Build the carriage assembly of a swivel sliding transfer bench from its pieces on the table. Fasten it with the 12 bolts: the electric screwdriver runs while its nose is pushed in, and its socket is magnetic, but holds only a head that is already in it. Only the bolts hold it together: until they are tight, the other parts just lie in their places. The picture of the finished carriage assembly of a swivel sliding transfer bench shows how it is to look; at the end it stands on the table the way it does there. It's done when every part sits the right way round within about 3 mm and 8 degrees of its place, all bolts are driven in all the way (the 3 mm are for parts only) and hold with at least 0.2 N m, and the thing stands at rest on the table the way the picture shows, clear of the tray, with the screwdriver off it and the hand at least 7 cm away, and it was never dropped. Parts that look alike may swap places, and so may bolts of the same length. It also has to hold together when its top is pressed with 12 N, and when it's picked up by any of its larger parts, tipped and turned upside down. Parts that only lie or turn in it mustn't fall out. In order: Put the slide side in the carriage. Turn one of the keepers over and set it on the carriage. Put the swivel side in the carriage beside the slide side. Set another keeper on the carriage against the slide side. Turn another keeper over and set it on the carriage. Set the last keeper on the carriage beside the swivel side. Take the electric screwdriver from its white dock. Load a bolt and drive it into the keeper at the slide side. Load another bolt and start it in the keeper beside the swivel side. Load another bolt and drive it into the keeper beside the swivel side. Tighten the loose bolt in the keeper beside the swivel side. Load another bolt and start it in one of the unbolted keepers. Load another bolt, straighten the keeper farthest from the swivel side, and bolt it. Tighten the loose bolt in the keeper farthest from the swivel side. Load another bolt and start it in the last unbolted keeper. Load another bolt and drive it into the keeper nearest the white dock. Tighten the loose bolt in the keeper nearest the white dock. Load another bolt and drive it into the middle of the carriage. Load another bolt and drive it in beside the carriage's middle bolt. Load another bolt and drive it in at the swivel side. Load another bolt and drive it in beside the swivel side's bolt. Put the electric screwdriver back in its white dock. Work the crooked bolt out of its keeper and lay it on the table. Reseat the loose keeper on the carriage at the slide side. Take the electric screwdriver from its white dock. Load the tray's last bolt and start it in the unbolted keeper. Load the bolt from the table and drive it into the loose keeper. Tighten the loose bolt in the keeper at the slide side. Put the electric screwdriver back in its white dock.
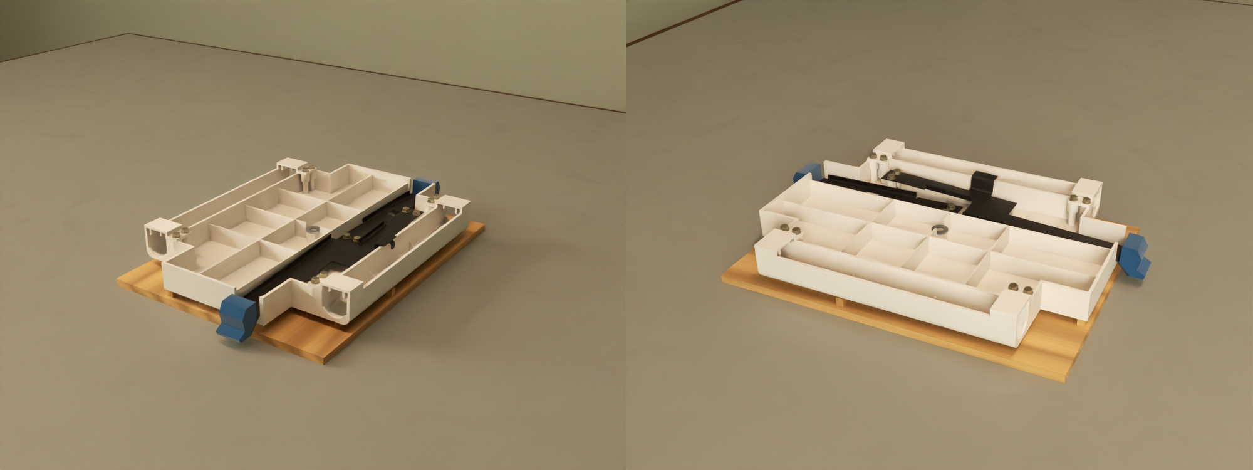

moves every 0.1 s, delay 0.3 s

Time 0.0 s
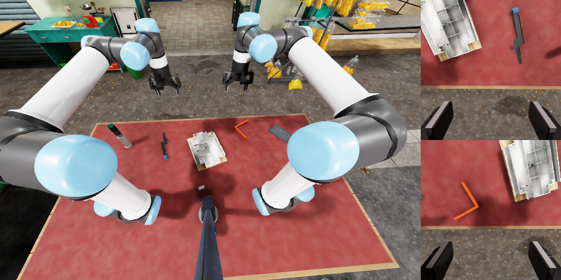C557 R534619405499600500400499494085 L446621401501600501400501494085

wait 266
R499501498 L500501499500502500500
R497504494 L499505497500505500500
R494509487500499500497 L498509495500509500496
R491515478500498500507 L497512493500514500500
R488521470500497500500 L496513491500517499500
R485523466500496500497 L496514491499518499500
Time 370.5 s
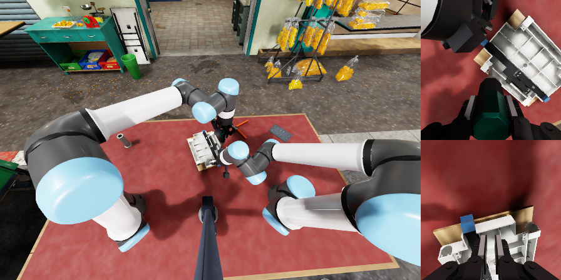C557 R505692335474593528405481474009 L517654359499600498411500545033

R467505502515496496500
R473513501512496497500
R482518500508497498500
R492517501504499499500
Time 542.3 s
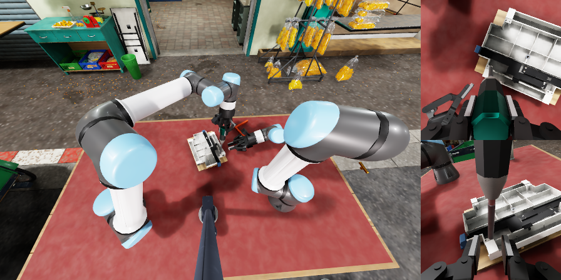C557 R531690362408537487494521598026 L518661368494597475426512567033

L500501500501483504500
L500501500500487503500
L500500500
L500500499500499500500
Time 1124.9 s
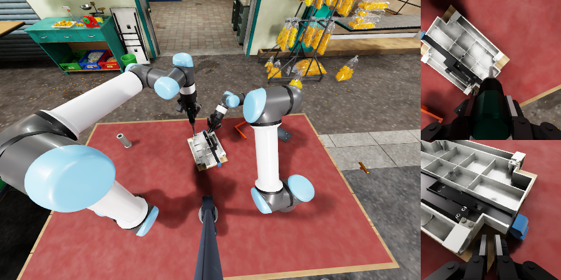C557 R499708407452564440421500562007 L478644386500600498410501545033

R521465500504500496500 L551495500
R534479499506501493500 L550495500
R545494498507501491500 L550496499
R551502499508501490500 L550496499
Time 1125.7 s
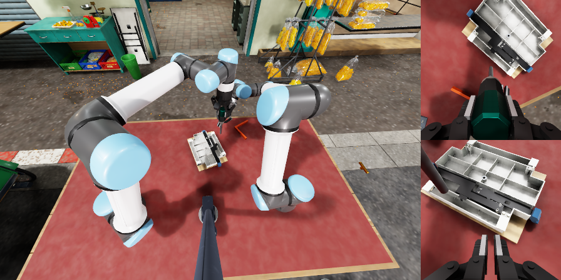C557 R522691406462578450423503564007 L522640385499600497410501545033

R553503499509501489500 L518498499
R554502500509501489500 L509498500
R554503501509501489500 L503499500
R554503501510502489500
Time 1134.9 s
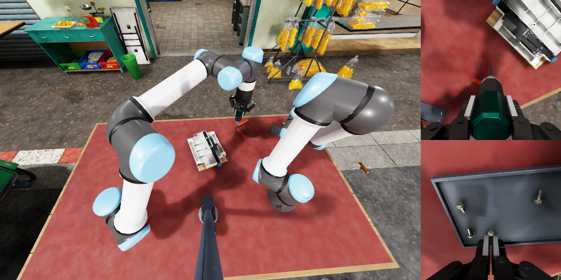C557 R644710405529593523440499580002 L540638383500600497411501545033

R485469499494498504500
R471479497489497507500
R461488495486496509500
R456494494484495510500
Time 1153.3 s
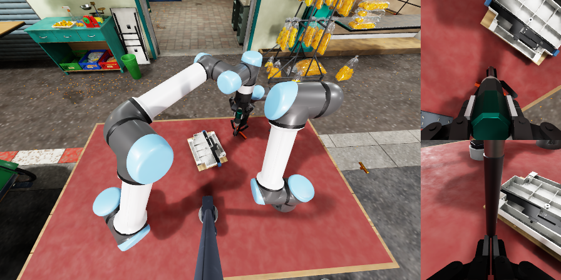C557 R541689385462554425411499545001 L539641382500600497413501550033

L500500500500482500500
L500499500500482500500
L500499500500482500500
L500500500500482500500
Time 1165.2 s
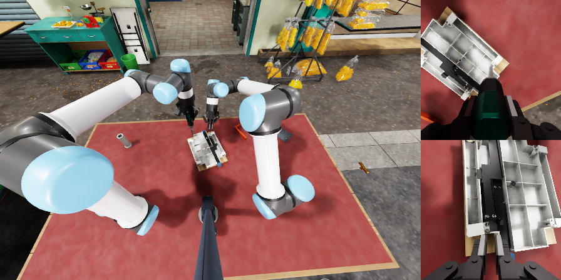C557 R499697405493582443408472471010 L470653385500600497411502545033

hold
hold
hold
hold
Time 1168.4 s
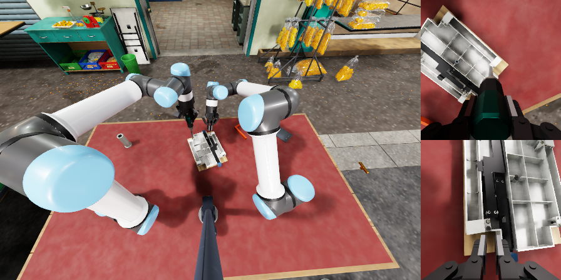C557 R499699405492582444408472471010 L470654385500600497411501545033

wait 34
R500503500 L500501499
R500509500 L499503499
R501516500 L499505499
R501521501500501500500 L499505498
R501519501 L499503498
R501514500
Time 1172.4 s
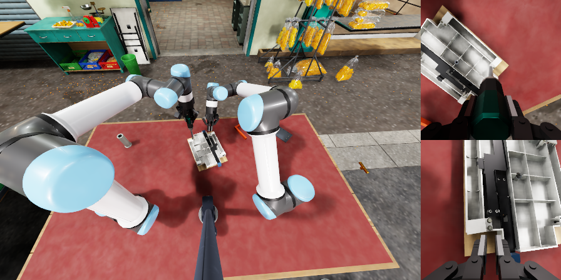C557 R500702405492582443408472471010 L469655385500600497411501545033

R500509500
R500507499
R500506499 L500500499
hold
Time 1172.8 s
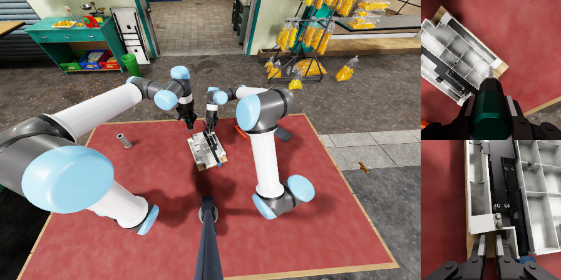C557 R500709405492582443408472472010 L469656385500600497411501545033

L500499500
hold
hold
hold
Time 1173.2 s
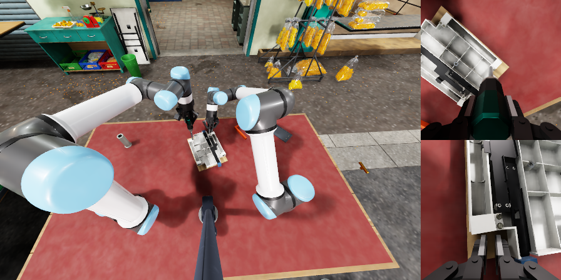C557 R500709406492582444408472472009 L469657384500600497411501545033

hold
hold
hold
hold
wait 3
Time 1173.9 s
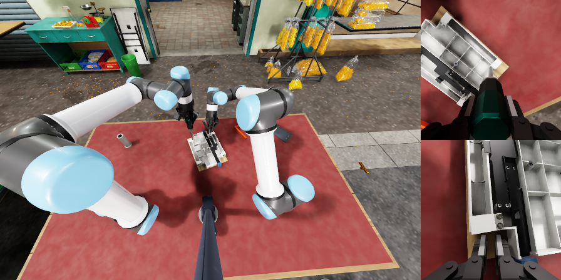C557 R500709406492582444408472472009 L469657384500600497411501545033

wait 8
L500500500
L501501501
hold
L500500500
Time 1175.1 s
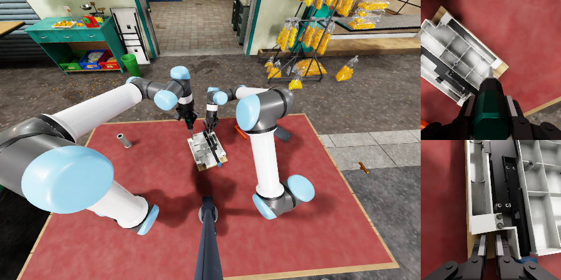C557 R500709406492582444408472472009 L469657384500600497411501545033

L500500500
L500501500
hold
hold
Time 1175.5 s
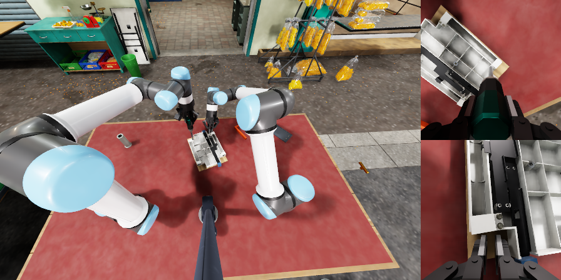C557 R500709406492582444408472472009 L469657385500600497411501545033

L499500500
hold
L500500500
L500500500
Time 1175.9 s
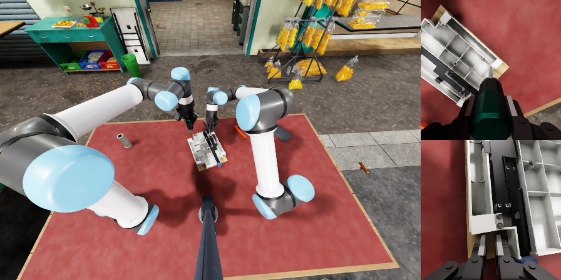C557 R500709406492582444408472472009 L469658385500600497411501545033

L500501500
hold
L500500501
L500500501
hold
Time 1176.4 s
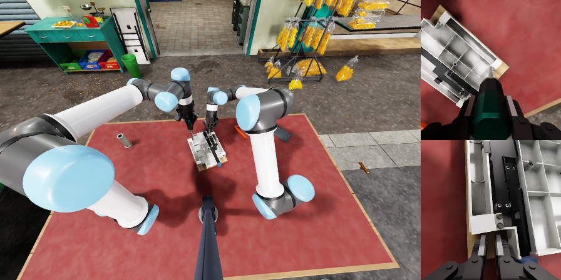C557 R500709406492582444408472472009 L469659385500600497411501545033

L499500500
L499501499
hold
L501500499
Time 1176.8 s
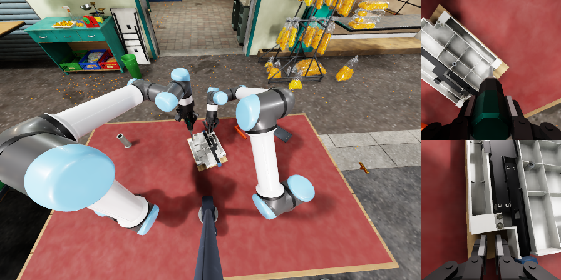C557 R500709406492582444408472472009 L469659385500600497411501545033

L502501500
hold
hold
L500501501
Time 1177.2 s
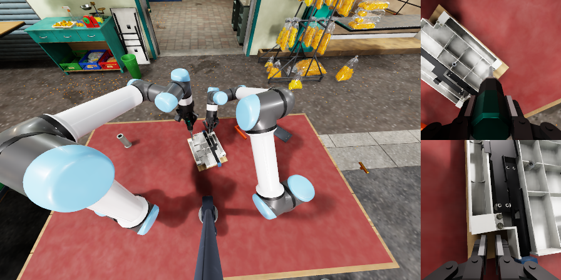C557 R500709406492582444408472472009 L469659385500600498411501545033

L499501501
hold
L499501499
hold
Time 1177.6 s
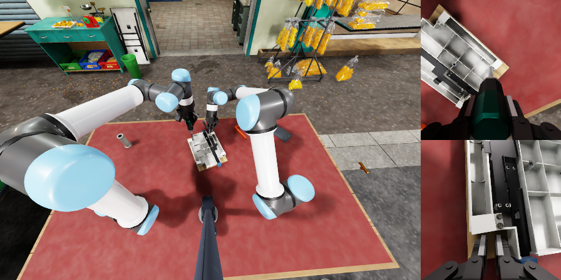C557 R500709406492582444408472472009 L469659385500600497411501545033

L500500499
hold
hold
hold
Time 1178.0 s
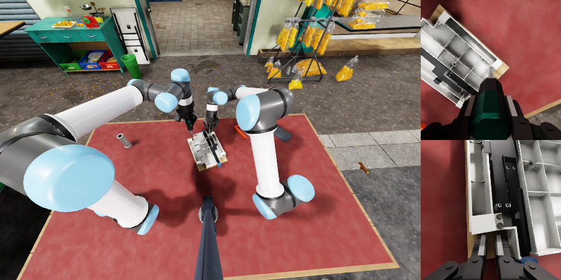C557 R500709406492582444408472472009 L469659385500600497411502545033

hold
hold
hold
hold
hold
hold
hold
hold
hold
hold
hold
hold
hold
hold
hold
hold
L500501500
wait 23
L500503500
L500504500
L500504500
hold
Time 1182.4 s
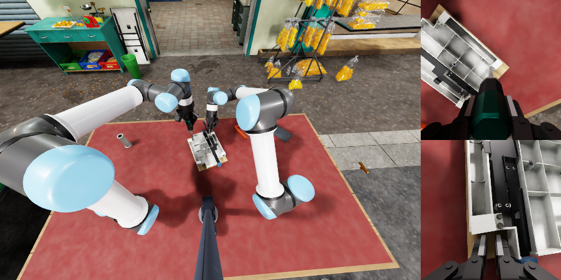C557 R500709406492582444408472472009 L469659384500600498411501545033

L500504500
hold
L500504500
hold
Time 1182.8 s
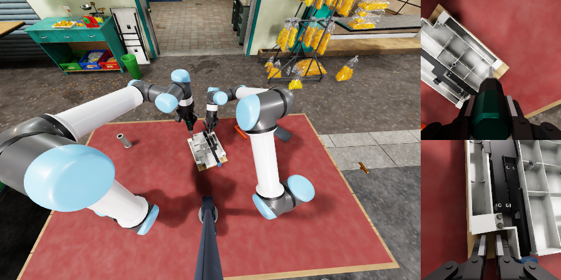C557 R500709406492582444408472472009 L469660385500600497411501545033

L500504500
L500504500
hold
L500505500
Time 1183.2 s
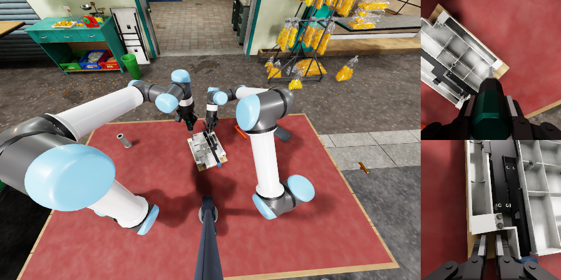C557 R500709406492582444408472472009 L469660385500600497411501545033

hold
hold
hold
hold
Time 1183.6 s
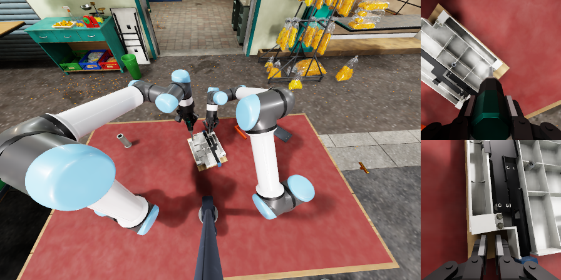C557 R500709406492582444408472472009 L469660385500600497411501545033

hold
hold
hold
L500505499
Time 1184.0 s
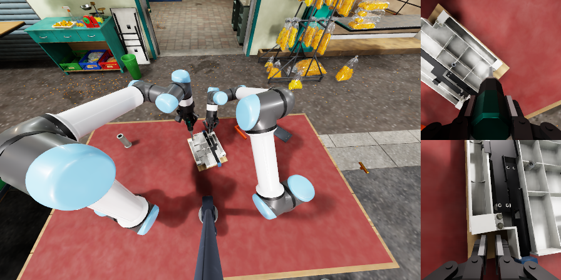C557 R500709406492582444408472472009 L469661385500600497411501545033

hold
hold
hold
hold
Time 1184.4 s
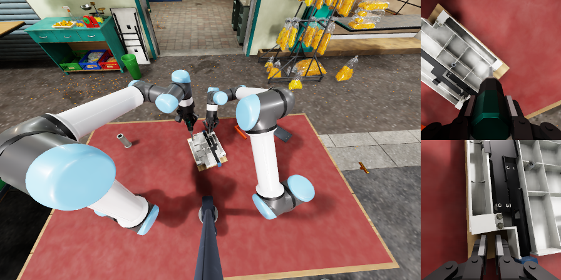C557 R500709406492582444408472472009 L469661385500600497411501545033

hold
hold
hold
L499505500
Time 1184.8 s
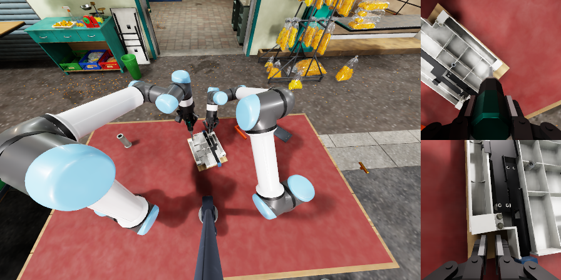C557 R500709406492582444408472472009 L469661385500600498411501545033

hold
L500504500
hold
hold
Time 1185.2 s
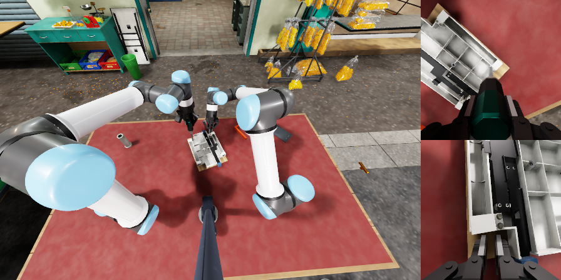C557 R500709406492582444408472472009 L469661385500600497411502545033

L500505500
hold
hold
hold
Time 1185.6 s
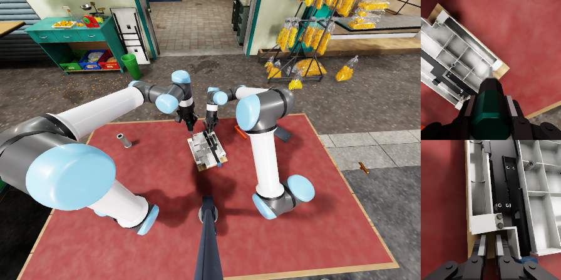C557 R500709406492582444408472472009 L469661385500600497410501544033

hold
hold
hold
L499504499
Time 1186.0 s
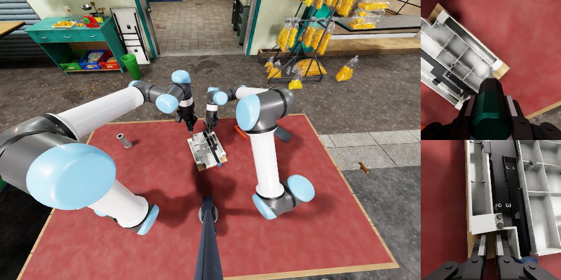C557 R500709406492582444408472472009 L469661385500600497411501545033

L499500499
L499494499
L500492500
L500491500
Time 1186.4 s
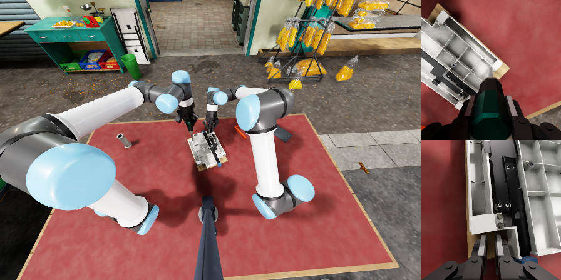C557 R500709406492582444408472472009 L469661385500600497411502545033

L499492504
L497496508
L497499507
hold
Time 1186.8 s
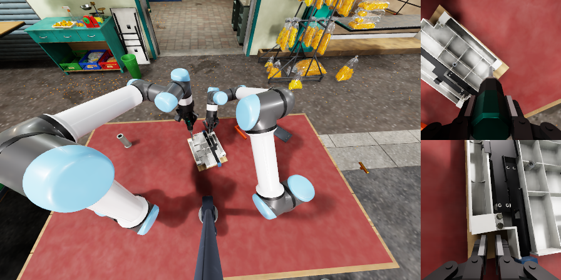C557 R500709406492582444408472472009 L469658384500600497411501545033

hold
hold
hold
hold
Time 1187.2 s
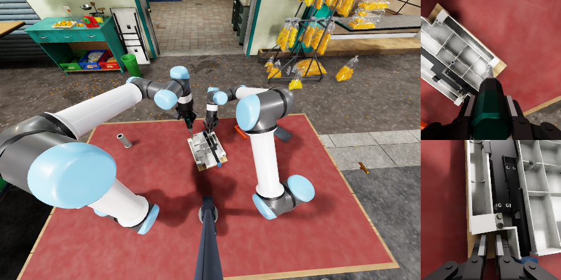C557 R500709406492582444408472472009 L468658387500600497411501545033

hold
hold
hold
hold
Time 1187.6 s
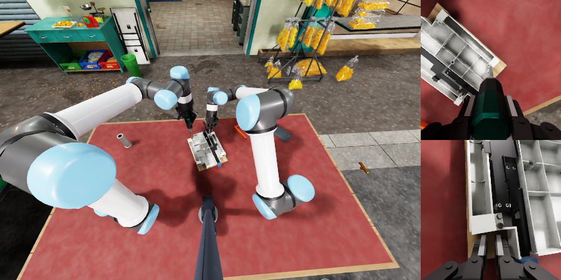C557 R500709406492582444408472472009 L468658387500600497411501545033

hold
hold
hold
hold
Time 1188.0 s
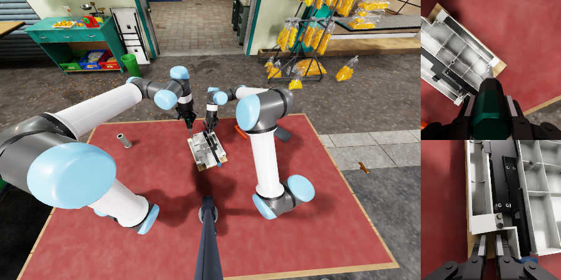C557 R500709406492582444408472472009 L468658387500600497411501545033

hold
hold
hold
hold
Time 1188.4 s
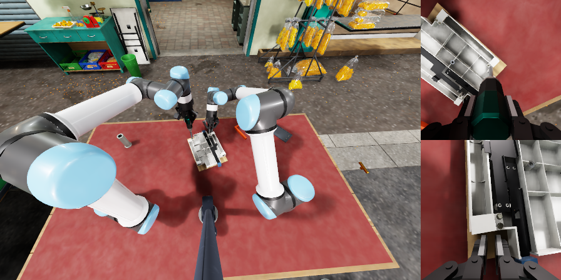C557 R500709406492582444408472472009 L468658387500600497411501545033

hold
hold
hold
hold
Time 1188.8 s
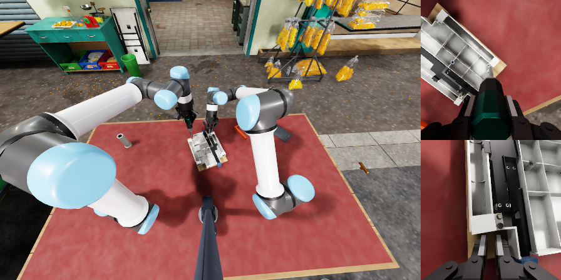C557 R500709406492582444408472472009 L468658387500600497411501545033

hold
hold
hold
hold
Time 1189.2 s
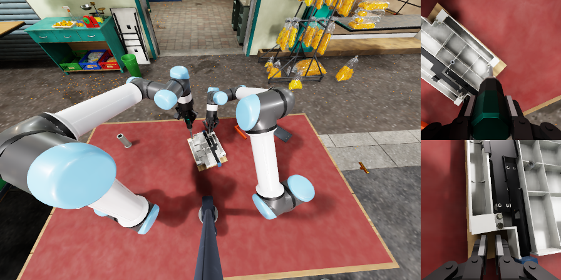C557 R500709406492582444408472472009 L468658387500600497411501545033

hold
hold
hold
hold
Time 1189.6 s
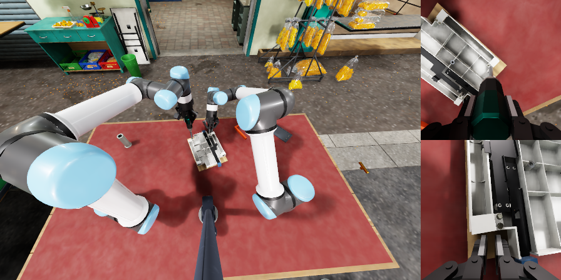C557 R500709406492582444408472472009 L468658387500600497411501545033

hold
hold
hold
hold
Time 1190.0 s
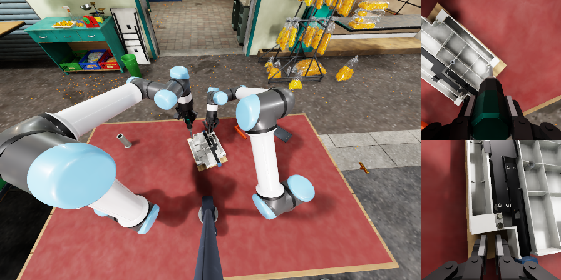C557 R500709406492582444408472472009 L468658387500600497411501545033

hold
hold
hold
hold
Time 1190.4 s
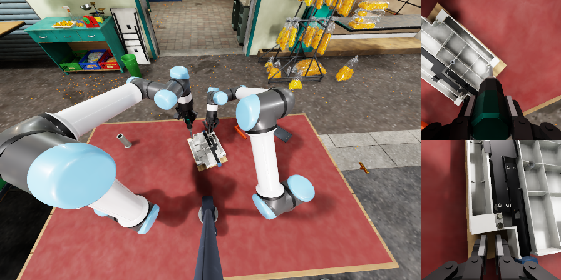C557 R500709406492582444408472472009 L468658387500600497411501545033

hold
hold
L500500501
L500502501
